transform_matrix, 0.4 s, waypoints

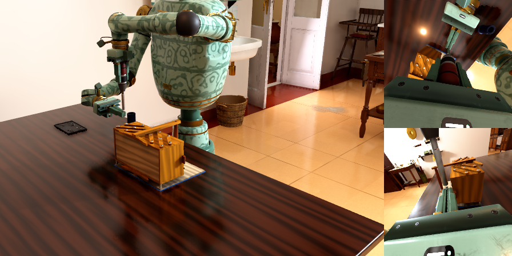R 445 57 164, -9 99 -12, 100 10 1, 2. L 443 66 315, 0 1 -100, -97 -26 0, 35. Base. Camera 1432 1478 757, -65 -67 -36, -72 70 1
right matrix: -0.020 0.995 -0.095 0.445 0.121 0.097 0.988 0.057 0.992 0.008 -0.123 0.164; gripper: 0.002
left matrix: 0.257 -0.967 0.000 0.443 -0.966 -0.257 0.005 0.066 -0.005 -0.002 -1.000 0.315; gripper: 0.035
base: 0.000 0.000 0.000

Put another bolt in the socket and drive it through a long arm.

right matrix: -0.019 0.995 -0.095 0.445 0.120 0.097 0.988 0.057 0.993 0.007 -0.122 0.170; gripper: 0.000
left matrix: 0.257 -0.966 0.000 0.443 -0.966 -0.257 0.005 0.066 -0.005 -0.002 -1.000 0.316; gripper: 0.025
